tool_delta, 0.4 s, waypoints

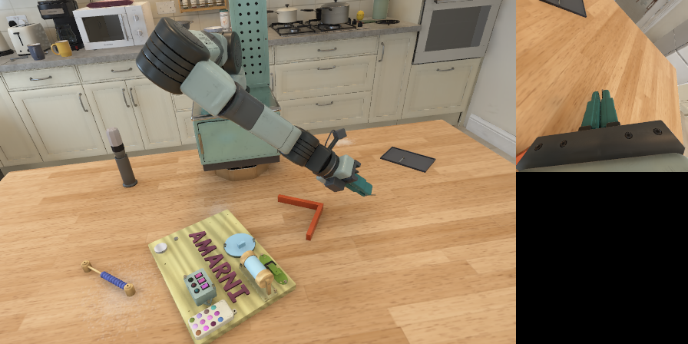R 241 490 653, 77 64 6, 54 -59 -59, 6. Camera 575, -4 54 84, 100 7 0

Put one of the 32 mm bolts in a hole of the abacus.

R398493391496468476494
